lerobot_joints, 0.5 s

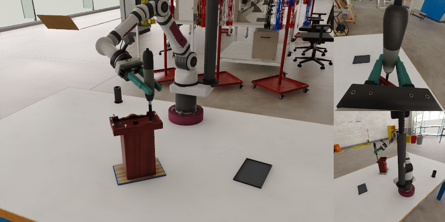R joints 18 30 88 42 92 37, 491 73 330, 31 86 -41, 94 -34 0, 32. Camera 1274 463 649, -83 -37 -41, -40 92 -2
{"j1.pos": 18.2, "j2.pos": 30.0, "j3.pos": 88.3, "j4.pos": 41.8, "j5.pos": 92.5, "j6.pos": 36.9, "grip.pos": 39}

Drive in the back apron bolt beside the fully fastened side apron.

{"j1.pos": 18.3, "j2.pos": 30.8, "j3.pos": 89.4, "j4.pos": 42.5, "j5.pos": 91.7, "j6.pos": 35.3, "grip.pos": 0}
